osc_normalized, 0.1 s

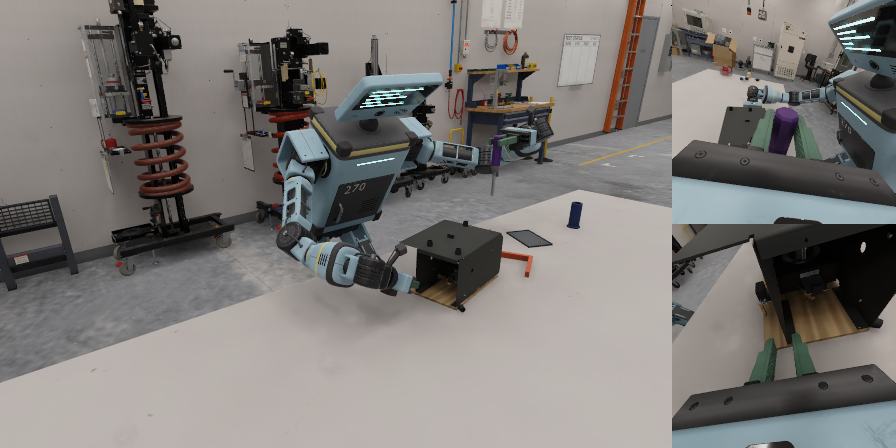R 577 -191 48, -18 85 -50, 98 21 0, 23. L 493 251 386, -9 -99 -8, -100 9 0, 27. Base. Camera 1352 -924 624, -79 50 -35, 54 84 -4

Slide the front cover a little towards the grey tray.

[-0.004, 0.017, -0.002, 0.000, 0.000, 0.000, 0.40, 0.000, 0.000, 0.000, 0.000, 0.000, 0.000, 0.99, 0.000, 0.000, 0.000]
